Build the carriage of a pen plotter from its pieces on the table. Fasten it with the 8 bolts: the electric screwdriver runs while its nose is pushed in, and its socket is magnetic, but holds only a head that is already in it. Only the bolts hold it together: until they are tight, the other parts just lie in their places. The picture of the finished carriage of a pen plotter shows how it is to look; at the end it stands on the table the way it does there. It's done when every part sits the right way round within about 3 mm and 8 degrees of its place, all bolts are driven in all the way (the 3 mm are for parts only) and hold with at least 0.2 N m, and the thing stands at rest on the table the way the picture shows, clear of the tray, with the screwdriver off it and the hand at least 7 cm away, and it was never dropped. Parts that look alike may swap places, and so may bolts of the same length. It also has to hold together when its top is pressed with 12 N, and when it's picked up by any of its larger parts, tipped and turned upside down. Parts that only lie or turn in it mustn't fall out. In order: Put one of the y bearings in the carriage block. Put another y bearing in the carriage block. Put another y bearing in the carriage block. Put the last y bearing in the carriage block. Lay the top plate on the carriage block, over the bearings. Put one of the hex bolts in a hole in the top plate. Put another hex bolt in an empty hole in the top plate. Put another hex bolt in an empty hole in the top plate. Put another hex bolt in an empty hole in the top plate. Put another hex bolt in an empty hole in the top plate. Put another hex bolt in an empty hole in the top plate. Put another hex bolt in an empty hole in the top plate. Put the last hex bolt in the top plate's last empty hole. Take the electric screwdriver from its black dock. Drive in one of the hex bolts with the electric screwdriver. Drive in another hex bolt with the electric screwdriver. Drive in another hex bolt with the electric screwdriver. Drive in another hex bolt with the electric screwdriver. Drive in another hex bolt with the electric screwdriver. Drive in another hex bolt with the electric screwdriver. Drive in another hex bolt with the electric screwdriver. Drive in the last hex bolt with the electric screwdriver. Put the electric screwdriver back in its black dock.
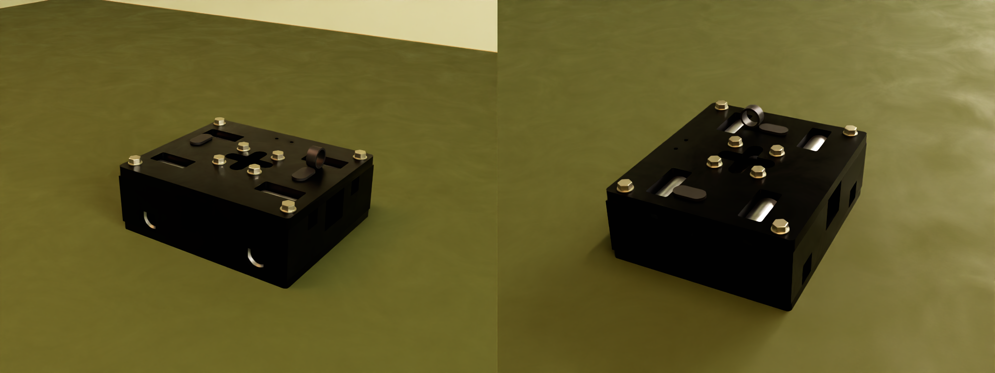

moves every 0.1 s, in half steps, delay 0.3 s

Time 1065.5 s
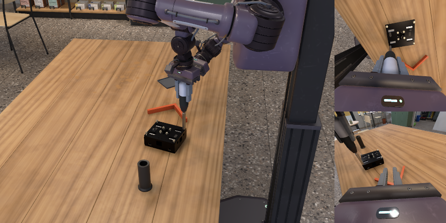C532 R507689605434542438431500573014e585594672 L511679554500600500423500564035e485573495

hold
hold
hold
hold
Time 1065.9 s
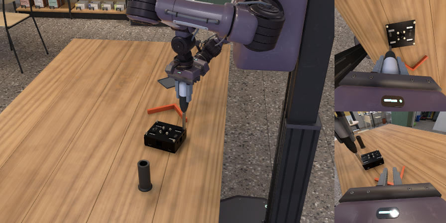C532 R507689605434542438431500573014e585594672 L511679554500600500423500563035e485573495

hold
hold
hold
hold
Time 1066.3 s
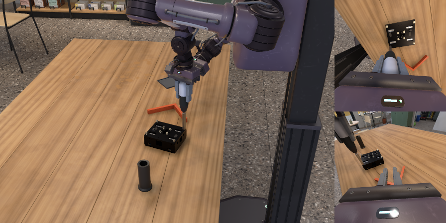C532 R507689605434542438431500573014e585594672 L511679554500600499423500564035e485573495

hold
Le490680445
Re498498500
L497508492e501600461
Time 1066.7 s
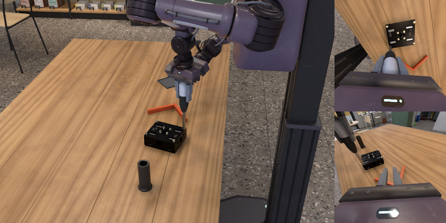C532 R507689605434542438431500573014e585594672 L511679554500600499423500564035e485573495

Re492496499
hold
hold
L501506496e500494502
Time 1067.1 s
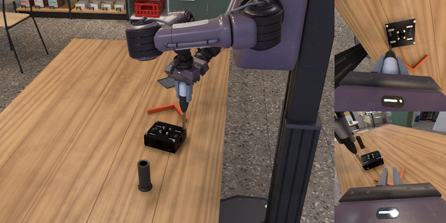C532 R507689605434542438431500573014e584594672 L511680554501600500423500564035e484595488

L501492496e498476502
Re502502500 L499480496e497460505
L499482496e497462505
L495482495e499466504
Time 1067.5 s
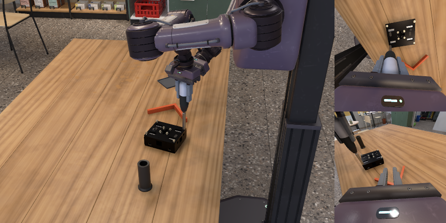C532 R507689605434542438431500573014e584594672 L511679554500600500423500564035e484596488

L485482495e499462496
Re498500500 L468486492e502456489
L451492487e503450485
L444494486e506450487
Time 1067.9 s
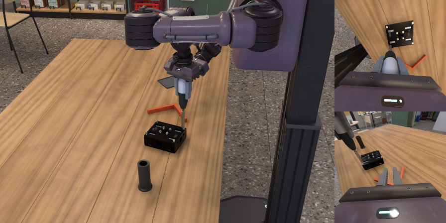C532 R507689605434542438432500573014e585594672 L510676553500600500423500564035e483588488

L460496491
L479500494
hold
L499498496
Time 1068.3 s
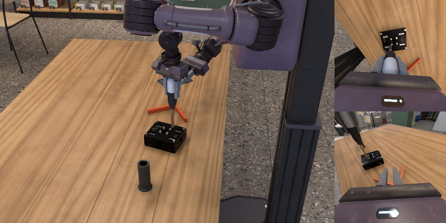C532 R507689605434542438432500573014e584594672 L499675551500600500423500564035e484577485

L502498498e501494504
hold
hold
hold
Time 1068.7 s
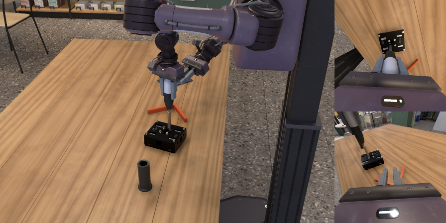C532 R507689605434542438431500573014e584594672 L497675551500600500423500564035e484577484

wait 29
L502498498
L504504499
L504508499
L504508497
L502508498
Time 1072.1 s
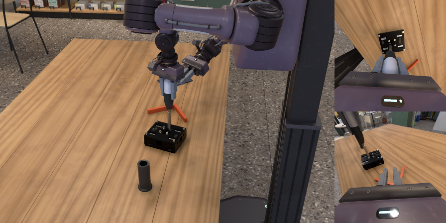C532 R507689605434542438431500573014e584594672 L497675551500600500423500564035e484576485

L502510498
hold
L501506496
L501508494
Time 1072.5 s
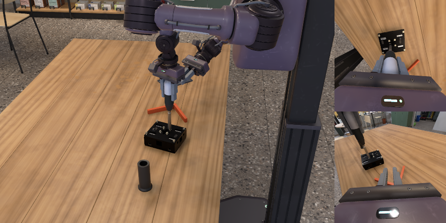C532 R507689605434542438431500573014e584594672 L497677551500600500423500564035e484577485

R502498498
L499508494
hold
hold
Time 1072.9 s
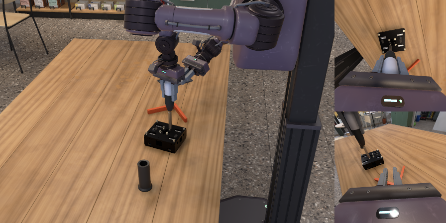C532 R507689605434542438431500573014e584594672 L498677552501600501423500564035e484578485

L501510492
hold
hold
hold
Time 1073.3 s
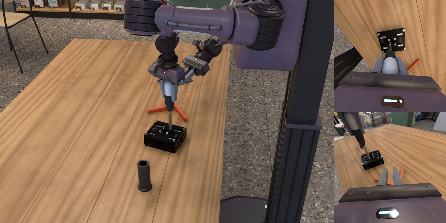C532 R508689605434542438431500573014e584594672 L498677552501600501423500564035e484578485

hold
hold
L498508490
hold
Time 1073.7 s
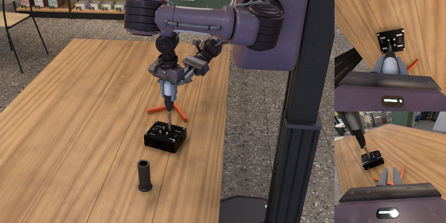C532 R507689605434542438431500573014e584594672 L498677552501600502423499564035e484578485

hold
hold
L504510489
hold
